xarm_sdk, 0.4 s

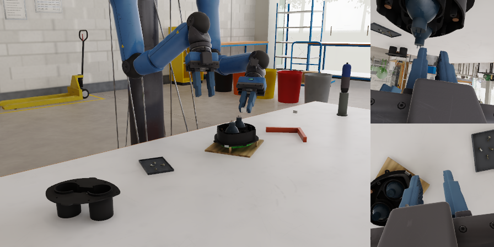R 484 -179 206, 35 -19 -92, -35 -93 6, 32. L 492 2 133, 31 -68 -66, 91 41 0, 17. Base. Camera 1272 -910 389, -75 62 -25, 64 77 -1
right.set_servo_cartesian([483.7, -178.9, 206.5, 176.2, -23.0, -19.2])
right.set_gripper_position(293)
left.set_servo_cartesian([492.0, 2.0, 132.8, 179.7, 48.6, 114.3])
left.set_gripper_position(154)
base.move(0.0, 0.0, 0.0)

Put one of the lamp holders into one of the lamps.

right.set_servo_cartesian([483.9, -179.1, 206.5, 175.9, -23.0, -19.4])
left.set_servo_cartesian([492.8, -53.1, 125.5, 180.0, 54.8, 114.3])
left.set_gripper_position(0)
base.move(0.0, -0.1, 0.0)
